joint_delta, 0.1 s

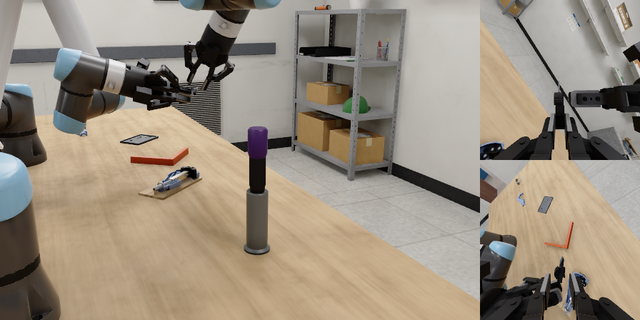R joints 24 20 86 105 55 -39, 512 80 1017, -24 52 -82, 83 -33 -45, 28. L joints 41 21 135 224 126 73, 465 78 980, 95 -5 -30, 23 -52 82, 13. Camera 148 -1066 1163, 37 89 -29, 92 -38 0

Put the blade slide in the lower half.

R506506506517500508500 L500500500500500500488
